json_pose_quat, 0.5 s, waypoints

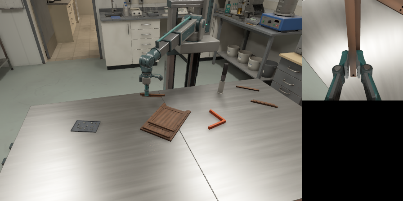R 499 -490 84, 0 0 -100, 95 -30 0, 11. Base. Camera 1616 -740 773, -81 20 -55, 24 97 0
{"arm": {"position": [0.499, -0.490, 0.084], "rotation": [0.000, 0.806, 0.592, -0.002], "gripper": 0.011}, "base": [0.000, 0.000, 0.000]}

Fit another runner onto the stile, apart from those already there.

{"arm": {"position": [0.590, -0.396, 0.080], "rotation": [-0.002, 0.888, 0.459, -0.001], "gripper": 0.001}}
